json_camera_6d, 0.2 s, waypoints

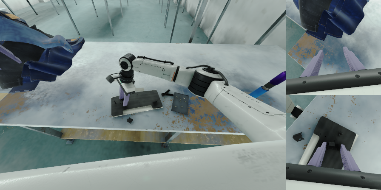R -121 35 589, -22 68 70, -51 -70 51, 46. L -633 -148 444, -31 24 92, 74 -55 39, 66. Base. Head -6 54. Camera 529, 0 -59 -81
{"right": {"position": [-0.121, 0.035, 0.589], "rotation": [-0.830, 0.245, -0.500, -0.510, -0.695, 0.506], "gripper": 0.046}, "left": {"position": [-0.633, -0.148, 0.444], "rotation": [-0.595, -0.804, 0.009, 0.743, -0.545, 0.388], "gripper": 0.066}, "base": [0.000, 0.000, 0.000], "head": [-0.105, 0.942]}

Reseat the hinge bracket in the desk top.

{"right": {"position": [-0.121, 0.036, 0.589], "rotation": [-0.830, 0.245, -0.500, -0.511, -0.695, 0.506], "gripper": 0.006}, "left": {"position": [-0.634, -0.148, 0.444], "rotation": [-0.595, -0.804, 0.009, 0.743, -0.545, 0.388], "gripper": 0.066}, "base": [0.000, 0.000, 0.000], "head": [-0.105, 0.942]}
